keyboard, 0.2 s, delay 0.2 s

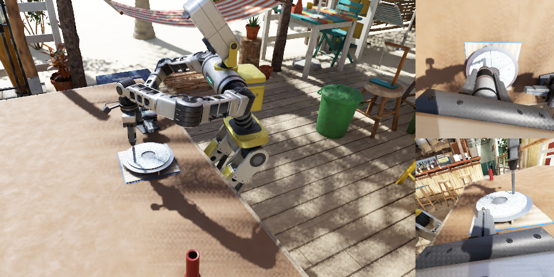R -237 792 1249, 41 12 -90, -91 0 -41, 2. L -276 701 1052, 0 100 0, -16 0 99, 33. Base. Camera 873, 2 55 83, 100 -4 0

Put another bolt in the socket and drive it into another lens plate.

R> x1 L> r2 x10
